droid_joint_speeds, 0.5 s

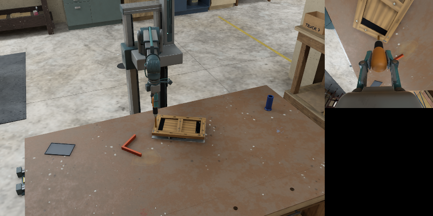R joints 14 97 99 99 0 -96 74, 685 -162 218, 1 -1 -100, 100 4 1, 34. Torso joints 640. Base. Camera 2134 -567 1209, -79 25 -56, 31 95 -2

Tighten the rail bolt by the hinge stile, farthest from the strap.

[-0.02, 0.06, -0.029, -0.029, 0.00, -0.06, 0.02, 1.00, 0.000, 0.000, 0.000, 0.000]
